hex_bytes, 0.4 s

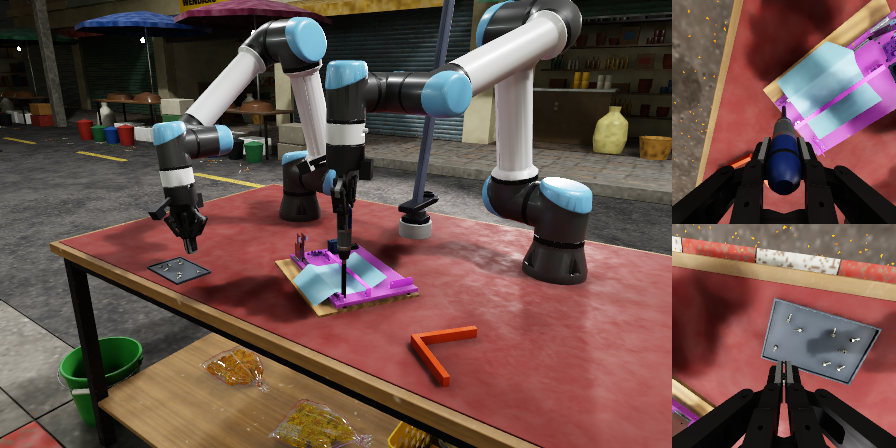R -364 404 1083, 11 99 -8, -89 13 44, 2. L 18 275 890, 0 100 1, 24 0 97, 29. Camera 482, 0 31 95, 100 0 0

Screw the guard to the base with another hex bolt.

8564C4735A5C387AA8FCF802802800800800801FFF
